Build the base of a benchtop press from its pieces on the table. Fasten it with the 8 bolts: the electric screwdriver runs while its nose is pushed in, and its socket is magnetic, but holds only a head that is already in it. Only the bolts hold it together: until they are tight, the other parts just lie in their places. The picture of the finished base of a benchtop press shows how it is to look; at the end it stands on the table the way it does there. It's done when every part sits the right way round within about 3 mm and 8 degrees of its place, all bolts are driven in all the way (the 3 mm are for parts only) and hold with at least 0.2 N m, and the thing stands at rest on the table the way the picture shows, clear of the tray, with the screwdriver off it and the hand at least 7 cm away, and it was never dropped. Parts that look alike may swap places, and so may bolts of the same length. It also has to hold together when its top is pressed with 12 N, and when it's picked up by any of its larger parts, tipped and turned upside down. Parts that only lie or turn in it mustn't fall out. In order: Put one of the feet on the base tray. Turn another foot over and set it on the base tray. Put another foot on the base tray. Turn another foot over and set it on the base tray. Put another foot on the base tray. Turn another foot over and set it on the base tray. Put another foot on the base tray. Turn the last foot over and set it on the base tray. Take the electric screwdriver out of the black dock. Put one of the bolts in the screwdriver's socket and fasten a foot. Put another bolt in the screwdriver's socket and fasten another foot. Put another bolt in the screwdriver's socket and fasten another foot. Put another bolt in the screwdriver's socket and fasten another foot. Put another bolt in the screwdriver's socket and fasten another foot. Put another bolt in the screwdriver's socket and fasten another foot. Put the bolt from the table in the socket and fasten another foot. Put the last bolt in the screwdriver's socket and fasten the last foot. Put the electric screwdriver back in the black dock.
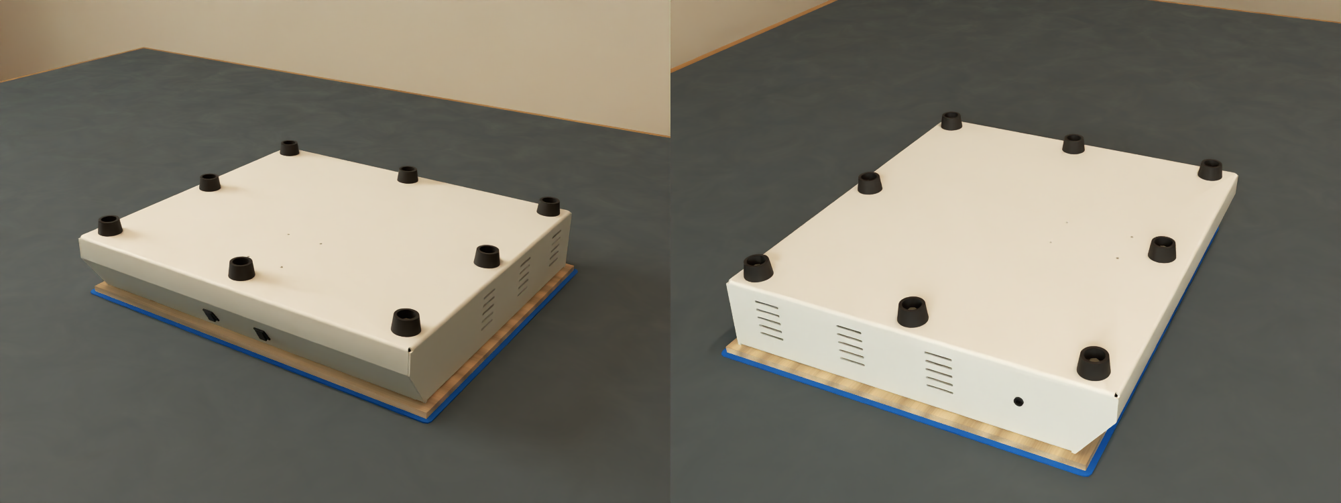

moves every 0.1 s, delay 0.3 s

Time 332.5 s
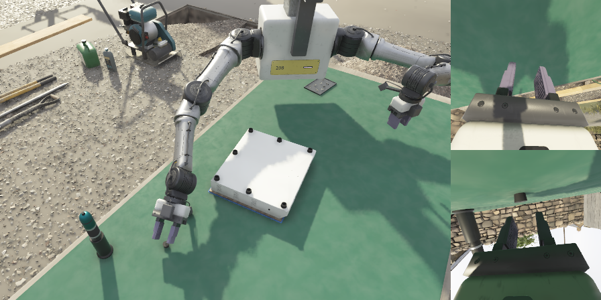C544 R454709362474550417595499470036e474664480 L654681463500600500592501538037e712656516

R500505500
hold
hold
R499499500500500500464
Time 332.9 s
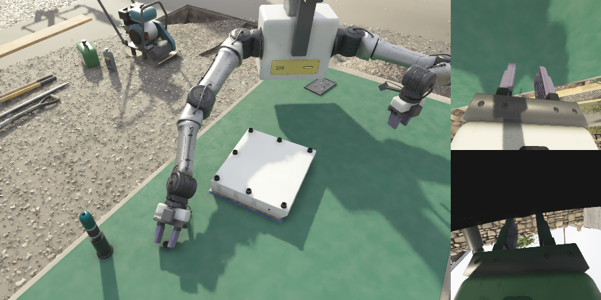C544 R454714362475550417595499470036e477668479 L654680463500600500592501538037e712656516

hold
hold
hold
hold
hold
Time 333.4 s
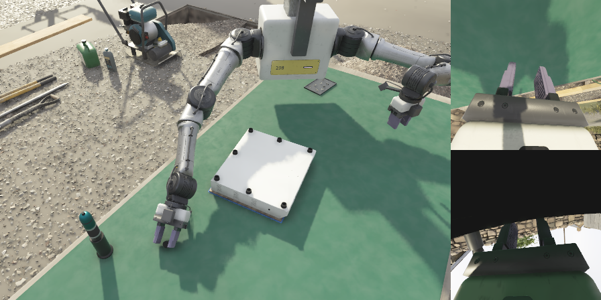C544 R454714362475550417595499470036e477668479 L654680463500600500592501538037e712656516

hold
hold
R500499500 L500500500500501500500
R501494500 L498499499500503498500e499496498
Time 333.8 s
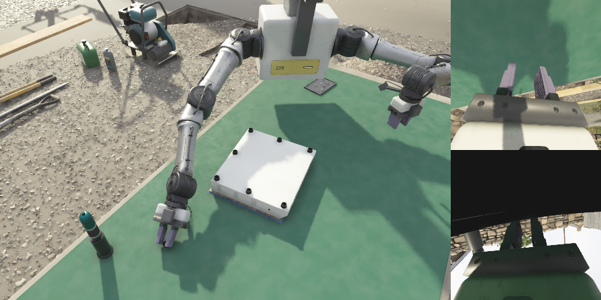C544 R454714362475550417595499470018e477668479 L654680463500600500592501538037e712656516

R502488501 L496499498499506497500
R504484503500499498500 L493499496499509496500e495489492
R509484507499499496500 L491500496500512494500e493485490
R515485513498498493500 L490498496500514493500e491484488
